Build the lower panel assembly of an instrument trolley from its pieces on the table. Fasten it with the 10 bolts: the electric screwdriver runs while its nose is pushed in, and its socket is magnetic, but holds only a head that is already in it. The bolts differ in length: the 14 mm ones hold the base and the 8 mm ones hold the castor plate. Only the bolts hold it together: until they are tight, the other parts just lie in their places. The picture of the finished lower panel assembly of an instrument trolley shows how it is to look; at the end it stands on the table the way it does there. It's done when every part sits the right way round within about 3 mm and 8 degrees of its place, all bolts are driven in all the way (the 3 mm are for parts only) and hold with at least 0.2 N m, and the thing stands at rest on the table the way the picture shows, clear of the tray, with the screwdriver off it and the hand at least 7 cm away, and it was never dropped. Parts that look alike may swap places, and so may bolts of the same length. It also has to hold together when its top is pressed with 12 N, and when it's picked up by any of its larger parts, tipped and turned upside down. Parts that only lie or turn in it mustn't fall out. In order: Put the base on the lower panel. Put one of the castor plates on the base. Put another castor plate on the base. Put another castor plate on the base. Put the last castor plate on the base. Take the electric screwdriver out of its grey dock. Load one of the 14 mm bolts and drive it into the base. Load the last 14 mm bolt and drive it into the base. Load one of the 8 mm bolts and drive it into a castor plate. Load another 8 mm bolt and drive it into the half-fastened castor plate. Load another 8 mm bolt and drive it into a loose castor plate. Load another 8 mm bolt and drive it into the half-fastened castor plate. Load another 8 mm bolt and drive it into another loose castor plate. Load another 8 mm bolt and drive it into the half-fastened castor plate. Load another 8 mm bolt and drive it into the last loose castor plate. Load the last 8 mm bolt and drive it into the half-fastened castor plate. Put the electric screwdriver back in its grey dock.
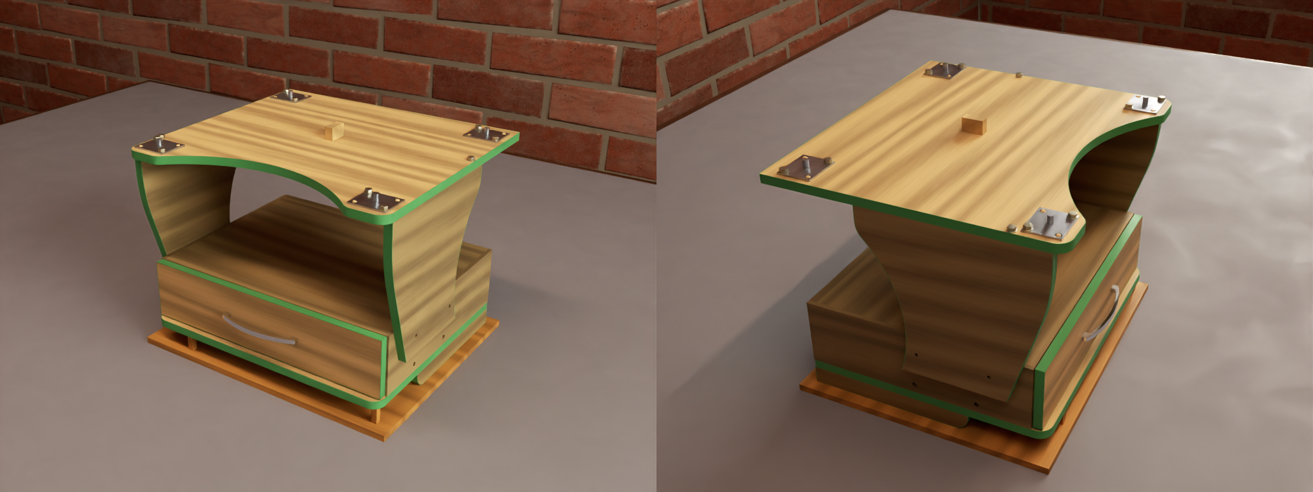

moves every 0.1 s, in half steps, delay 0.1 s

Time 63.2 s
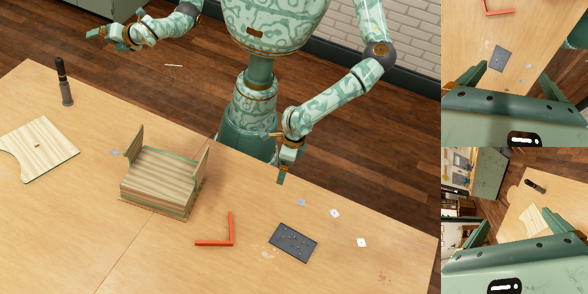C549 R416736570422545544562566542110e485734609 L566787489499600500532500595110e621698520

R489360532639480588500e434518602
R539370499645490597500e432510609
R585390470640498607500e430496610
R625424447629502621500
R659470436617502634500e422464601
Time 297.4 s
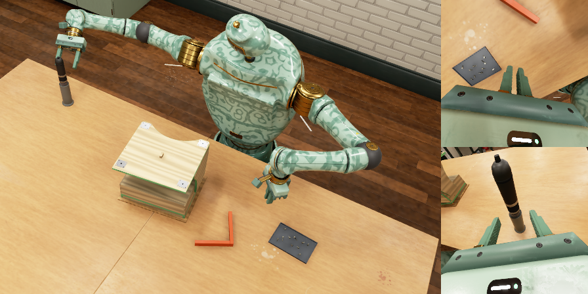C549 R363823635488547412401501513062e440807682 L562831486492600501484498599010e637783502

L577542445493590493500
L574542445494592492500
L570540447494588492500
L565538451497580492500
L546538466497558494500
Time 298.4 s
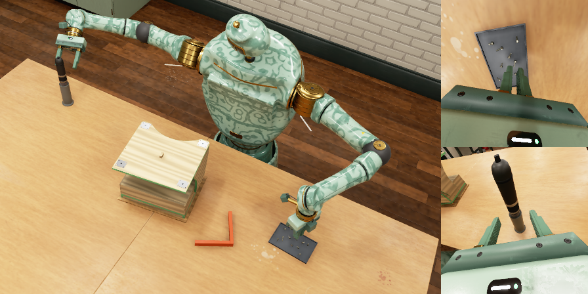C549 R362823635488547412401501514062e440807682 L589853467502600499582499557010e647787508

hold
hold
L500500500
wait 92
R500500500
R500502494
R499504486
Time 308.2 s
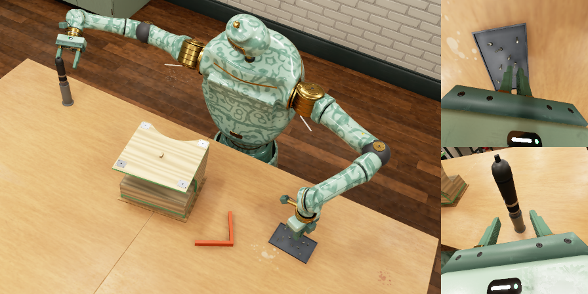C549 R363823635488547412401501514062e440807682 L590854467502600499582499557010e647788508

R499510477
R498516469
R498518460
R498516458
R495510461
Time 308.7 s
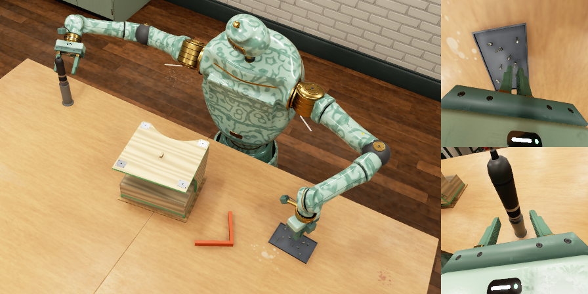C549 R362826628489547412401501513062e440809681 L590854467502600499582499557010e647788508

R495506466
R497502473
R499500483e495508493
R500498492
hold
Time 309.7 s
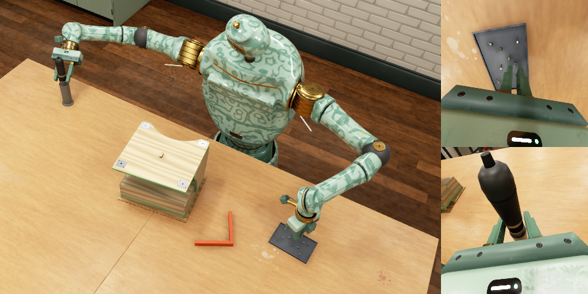C549 R361828619489547412401501514032e438811679 L590854467502600499582499557010e647788508

R500498500500500500490
R501498501500500500490
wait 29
R501492501
R501482501
R500462503
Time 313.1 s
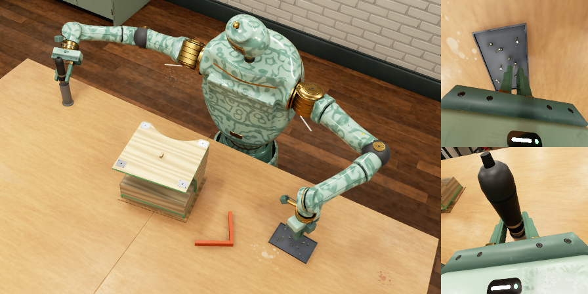C549 R361828619489547412401501514032e438811679 L589854467502600499582499557010e647788508

R499440501
R500428500
R503426500e488480495
R503426497
R503426497
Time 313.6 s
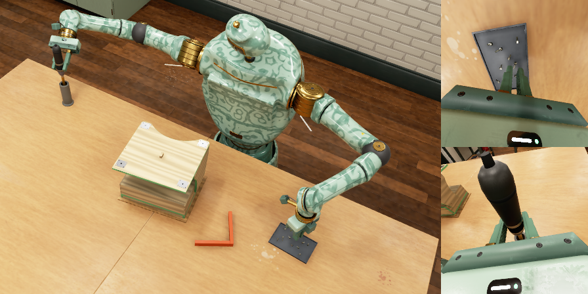C549 R361812619489547412401501514032e436805679 L590854467502600499582499557010e647788508

R505430494 L501500501
R510432492499498499500
R523446480500494494500
R538464467501492490500e493494493
R557474446502488486500
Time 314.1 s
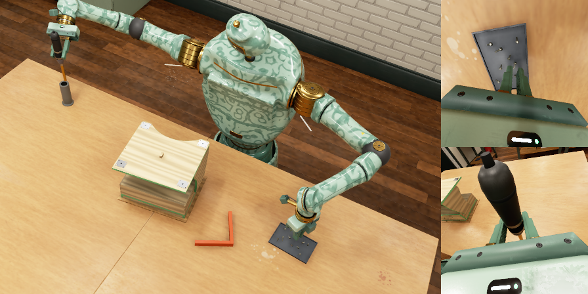C549 R364796616492548412401504511032e433799677 L590854467502600499582499557010e647788508

R570478434503484481500
R576480428505482480500e489496488
R574478427503482479500
R573478426503482479500
R574480424505482480500
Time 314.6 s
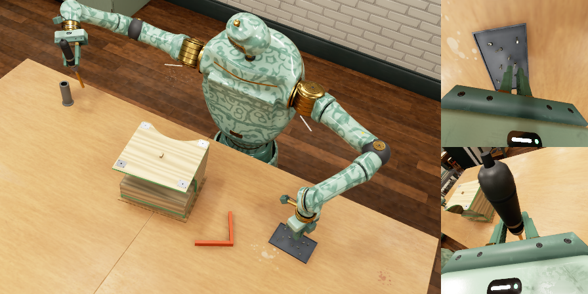C549 R382791598513550414402521498032e431798675 L590854467502600499582499557010e647787508

R575480425506484481500e479488476
R576480428507484480500
R576482428506484478500
R578480425505482480500
R577480427506482481500
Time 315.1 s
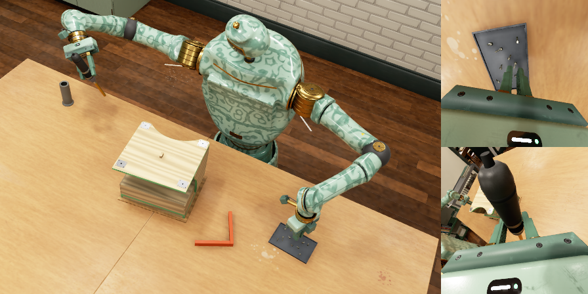C549 R402786578535551421409539485032e426794668 L590854467502600499582499557010e647788508

R573478426507484480500
R573478425507484480500
R575478425507484480500
R576476428509484481500
R576474431509484481500
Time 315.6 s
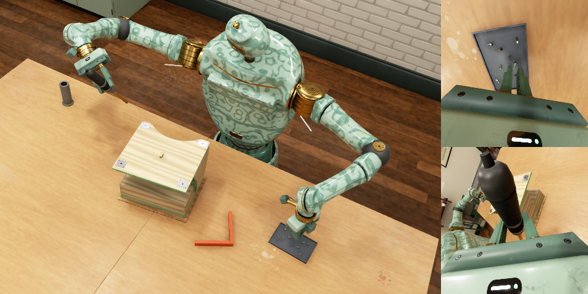C549 R422781559555549432421556476032e419785656 L590854467502600499582499557010e647788508

R574474430508484483500e484458434
R571478427509484481500
R571478427509484481500
R573480425509484481500e494466417
R574480427509484484500 Le503504500
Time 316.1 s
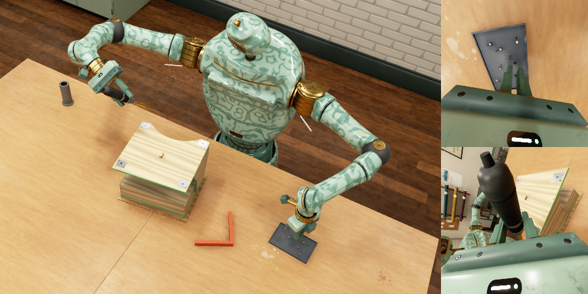C549 R442775540572544447435570471032e415775638 L590854467502600499582499557010e647787508

R577480430510484482500e505468408
R573484428510484482500 Le504508501
R573476431509482484500e518470403
R571484430512484484500 L503502503500500500500
R573472428512484484500
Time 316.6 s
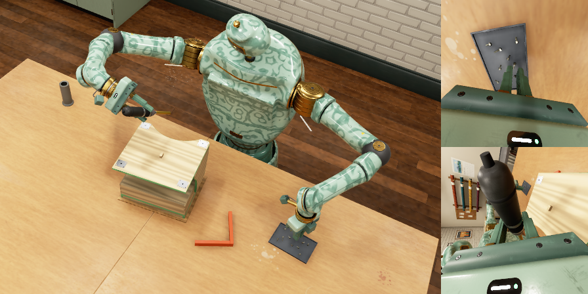C549 R461770521586537464452582470032e416769613 L590854467502600499582499557010e647788508

R568478437511484485500
R561480442509486487500
R543486458505490491500
R524490476503496494500
R507492493 L500498503
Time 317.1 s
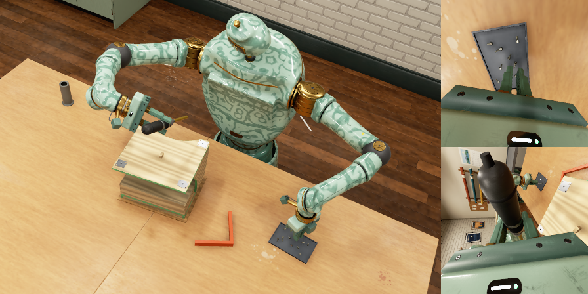C549 R476766506593530479465589472032e426766589 L590854467502600498582499557010e647787508

hold
R501496501500500500500
hold
hold
hold
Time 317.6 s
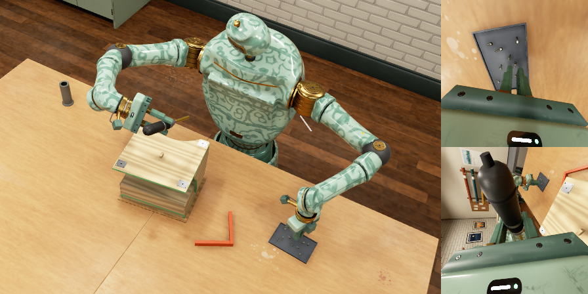C549 R477765506593529478465590472032e427766587 L590854467502600498582499557010e647787508

hold
R500498503
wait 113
L501500501
L501502499
L501504499
L500508500
L500510503
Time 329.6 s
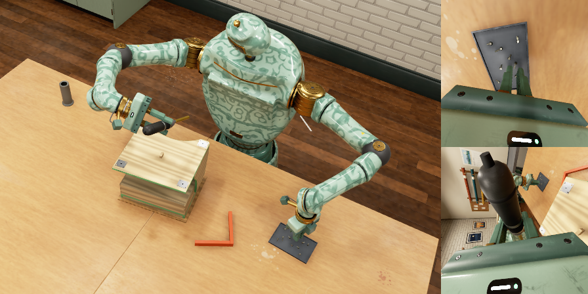C549 R477766506593529478465590472032e426766587 L590855467502600498582499557010e647787508

L500512503
L501510501
L501508501
L501506501
hold
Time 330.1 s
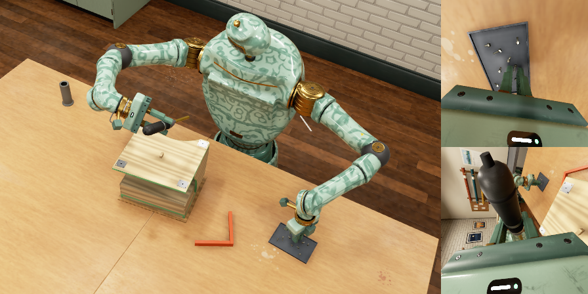C549 R477766506593529478465590472032e426766587 L590858467502600498582499557010e646788508

L501502501
hold
L501502501
hold
L501498501
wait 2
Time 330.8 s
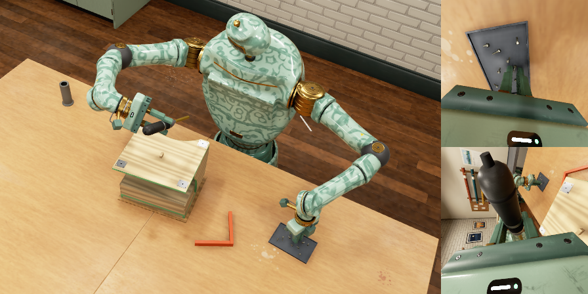C549 R477766506593529478465590473032e426766587 L590859467502600498582499557010e646789508

L499498501
hold
hold
L501500501500500500497
hold
L501498501499500501497
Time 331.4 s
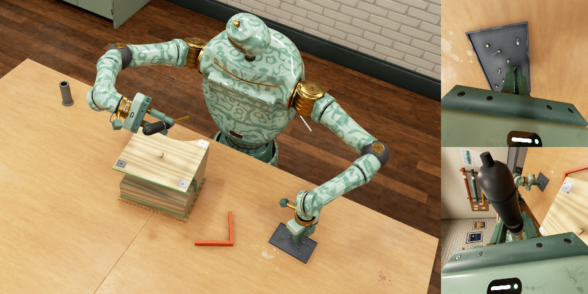C549 R477766506593529478465590472032e426766587 L590859467502600498582499557005e646789508

hold
hold
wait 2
L499498501500500500507
hold
hold
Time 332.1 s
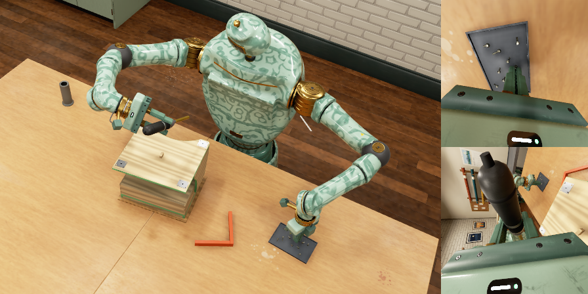C549 R477766506593529478465590472032e426766587 L590859467501600498582500557002e647789508

L501500501500500500507
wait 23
L500496500500500500490
L500492500
L500484500
L500472503
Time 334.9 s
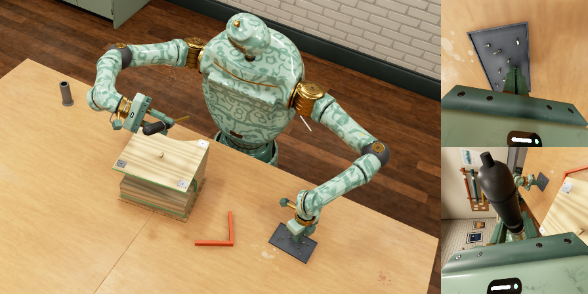C549 R477766506593529478465590473032e426766587 L590858467501600498582500557002e646789508

R503496503497500500500 L492462506500498503500
R506496503493502505500 L478460512503496508500
R514496502483506509500 L460458520508492518500
R527492503466510520500 L438452530513488528500
R540490506451512531500 L421446537517486535500
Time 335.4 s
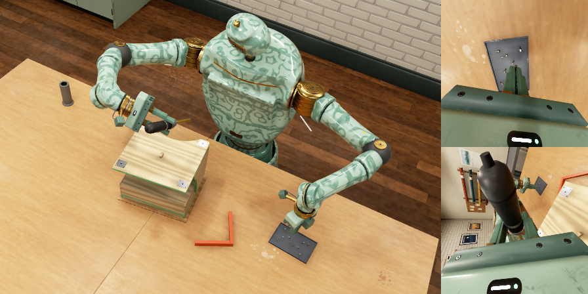C549 R479766506591532473460585466032e426765589 L584848470492600502579505561002e647787509

R547486510444514538500 L413444545520486540500
R547486510441514544500 L410444548523484540500
R547484510442512550500 L408444549523484540500
R546484509447510552500e512442538 L406444544523486540500
R546486512453510552500 L406444542525486538500e485504489
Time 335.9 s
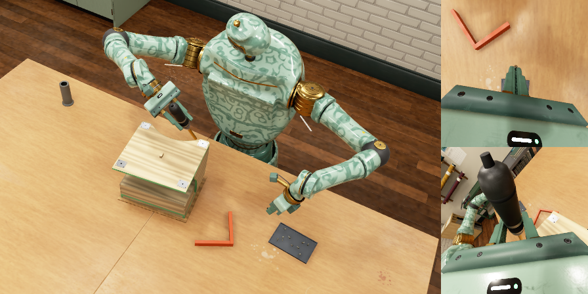C549 R491763507571543444430538440032e423759600 L560834481459590516566517573002e646787507

R540488512461508546500 L406442539527486538500
R526488510476504530500 L406440542527488538500
R513494504488502516500 L407442546527488538500
L410440543530488538500
R501498501 L414438544530490538500
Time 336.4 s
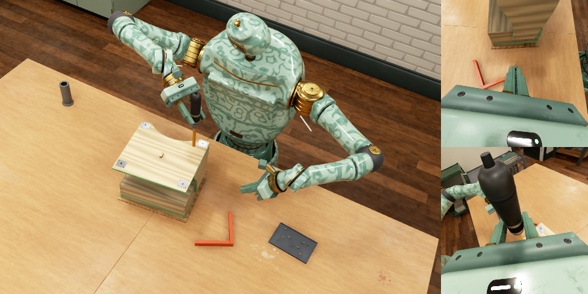C549 R498762508555546430421501439032e428745606 L536819492430566529551517584002e641790504

L413438545530492538500e471520484
L412440547532492537500
L410442548533492535500
L415446547530494532500
L425452538526496528500
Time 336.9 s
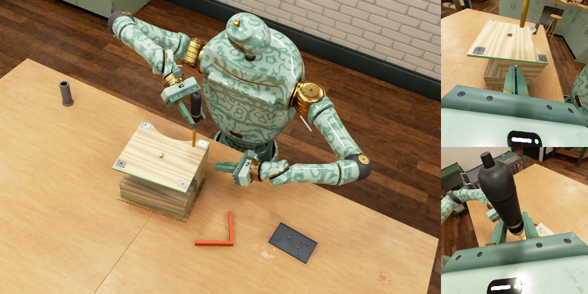C549 R498762508555546430421501439032e428745606 L513803503413531537541507591002e632796500

L438462530520496523500
L452478521
L463490517503500506500
L468498517
L472500516
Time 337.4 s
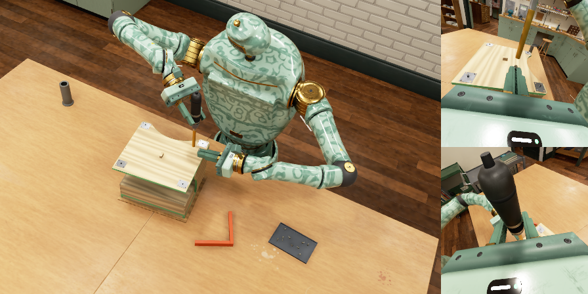C549 R498762508555546430421501439032e428745606 L499797510409515539539501592002e620801496

L482500511
L492498506
L497498503
hold
hold
hold
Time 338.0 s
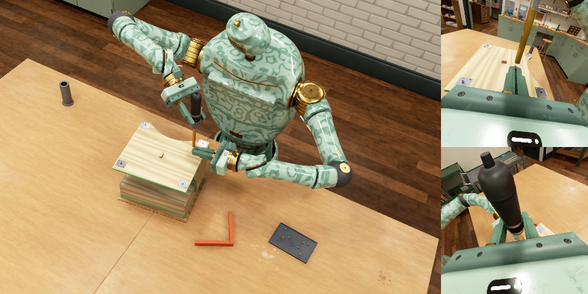C549 R498762508555546430421501439032e428745606 L496797511409515539539502592002e616801495

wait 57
R501498501500506500500
R503500500500516500500
R503504497500528500500e525462514
R499508499501536501500e530456514
R497506500500534500500e527462511
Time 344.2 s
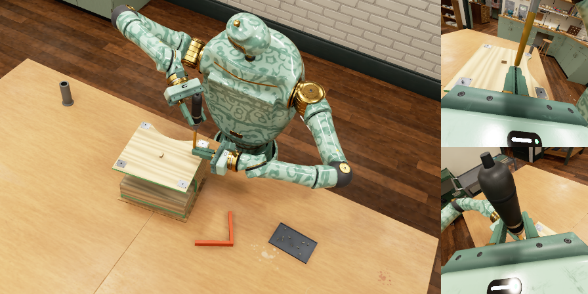C549 R498763507545546423413501450032e431741608 L496797511409515539539501592002e616801495

R499500501497524500500
R499502501499518501500e511488499
R497502500500514500500
R497504500500514500500e505498494
R503496503500496500500e497502500 L501496501
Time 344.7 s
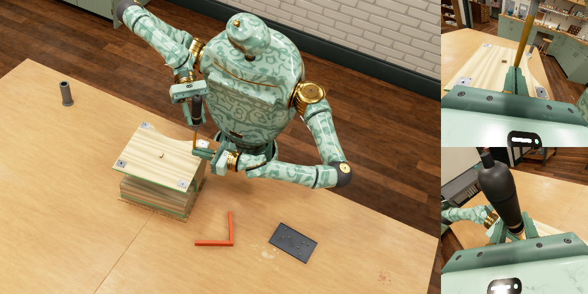C549 R497764507529546416405501468032e435735609 L496797511409515539539501592002e616801495

R503496503
R500496503500496500500
hold
R501498501
hold
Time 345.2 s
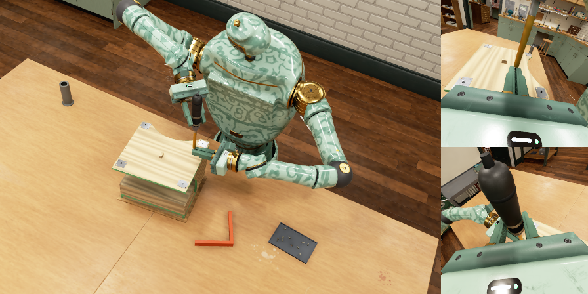C549 R497763507530546416406501466032e435735609 L496797511409515539539502592002e616801495

hold
R501498501
L500500503
hold
hold
hold
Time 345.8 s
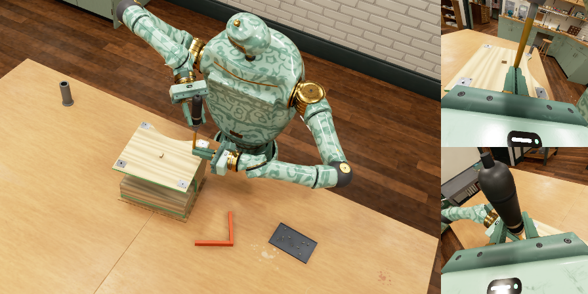C549 R497764507530546417406500466032e435735609 L496797511409515539539502592002e616801495

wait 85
L500502503499500499515
L500502503499500499508
hold
L500498500
hold
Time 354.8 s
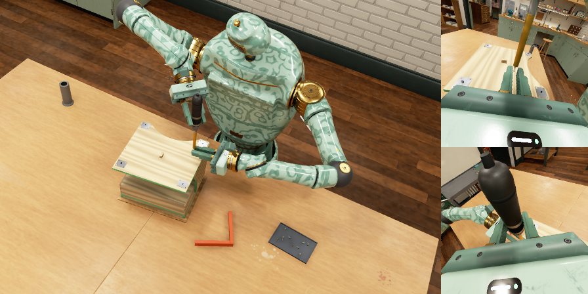C549 R497763507530546416406501466032e435735609 L496797511409515539539502592010e616801495

hold
L504498501
L508498500
L518498495
L536494487
L551492479499500499500
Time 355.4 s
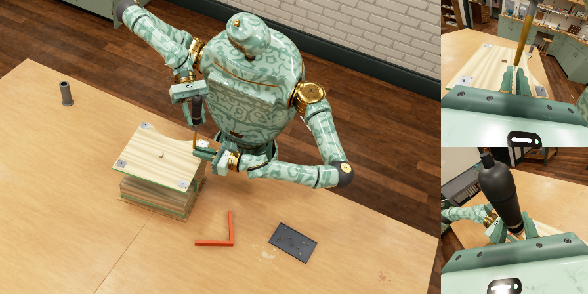C549 R497764507530546417406501466032e435735609 L498797511409515539539502592010e618801495

L557502473490502496500
R500498503 L558518469478504491500
R493498502 L565538464459508482500
R482500505e480520504 L576552458446512476500
R457504509e461544510 L581562455440518470500
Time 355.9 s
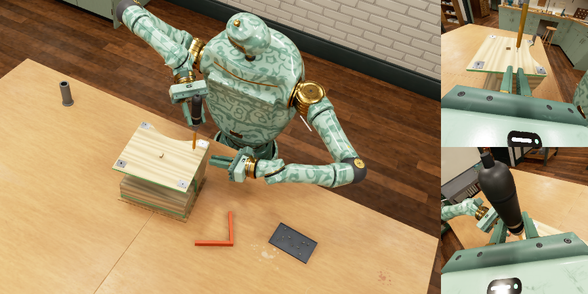C549 R497764507530546417406501466032e435735609 L512801503411528537542514590010e629798499

R428508514e446564521 L584568452439522469500
R409510517500502500500 L585570450440526468500
R401510521 L588568450442530466500
R399510522500502500500 L591568453444534463500
R398512521 L592566451447536463500
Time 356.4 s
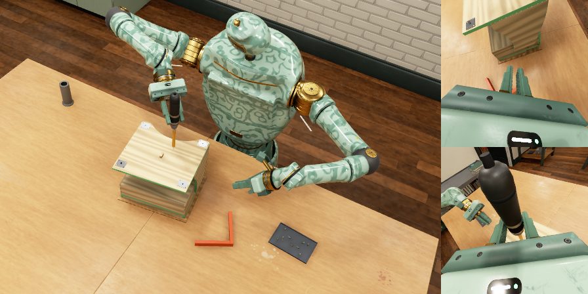C549 R478766510530546416406501467032e423749617 L535818491431567528566542563010e638791503

R391512520501504499500 L592564446451540461500
R389510518 L592560443455542460500
R395508518 L592558443460544458500
R409508517500502500500 L593558444462546455500
R434512513 L593556444467546456500
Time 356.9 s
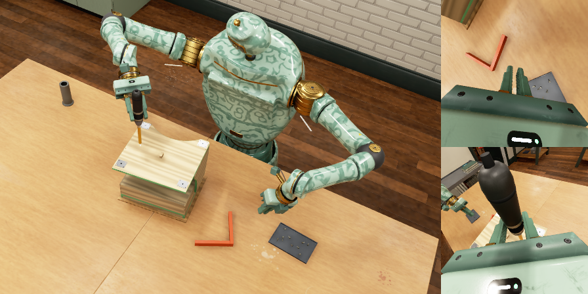C549 R449770515528546416405501469032e417763629 L559835476466593512593532516010e640787504

R461516508499502501500 L587552449472544459500
R483518504 L566548463481534467500e494490495
R496516502e499504504 L541542478489522476500
R500512500 L519538491492510488500e494504497
R503502503 L507530501
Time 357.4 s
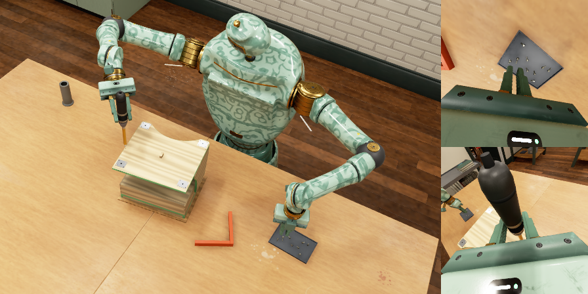C549 R439775517527546416405501470032e415768633 L577848465498600499598502480010e640784503

L503526506
L499512501
L499506501
hold
hold
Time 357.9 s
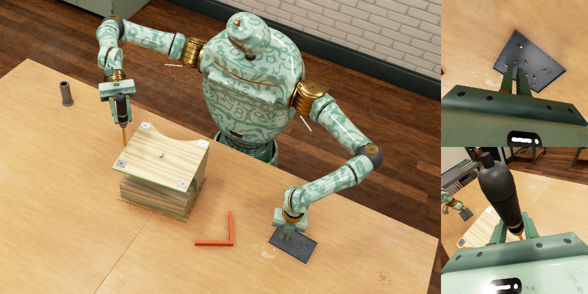C549 R439775517527546416405501470032e415768633 L578854465500600497598500479010e639787503

hold
hold
hold
hold
hold
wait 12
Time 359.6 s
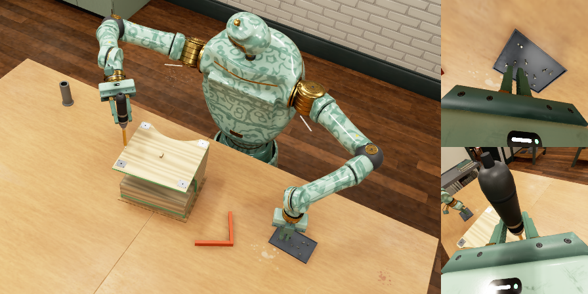C549 R439775517527546416405501470032e415768633 L578854465500600497598500479010e639787503

hold
hold
hold
hold
hold
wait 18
